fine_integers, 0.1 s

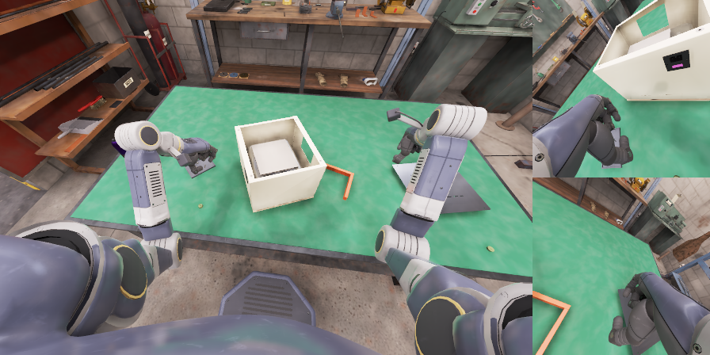R 559 -370 942, 0 0 -100, 89 -46 0, 24, tips 16 19 106, 17 73 107, 6 44 74, -10 40 66, -21 39 60. L 468 267 897, 0 0 -100, -88 48 0, 17, tips 17 -24 107, 17 -69 108, 6 -44 74, -10 -40 66, -21 -39 60. Base. Camera 106 9 1380, 57 7 -82, 13 -99 0
55939,-36962,94179,-26814,-16311,-53,2379,1646,1940,10621,1661,7257,10730,632,4379,7435,-1003,4003,6637,-2099,3940,5985,46779,26666,89699,-16006,27018,-11,1694,1701,-2423,10660,1735,-6859,10781,637,-4375,7440,-974,-4041,6599,-2118,-3928,5956,0,0,0

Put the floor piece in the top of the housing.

56423,-41676,92412,-28080,-14192,12,1762,1646,2440,10521,1761,6757,10530,632,4379,7135,-1003,4003,6337,-2099,3940,5685,44320,27645,87350,-13718,28258,-5,1824,1656,-2241,10692,1692,-6763,10786,639,-4374,7430,-1030,-4026,6682,-2097,-3929,5940,0,-1,-1
